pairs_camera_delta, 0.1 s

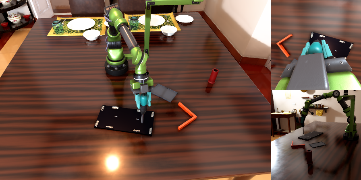R 38 65 891, 9 90 42, -96 19 -20, 40. Camera 865, 0 -71 -70

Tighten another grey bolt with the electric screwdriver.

position x=-32 y=+14 z=-15 rotation rx=+0.0 ry=+1.3 rz=+1.3 grip=-10
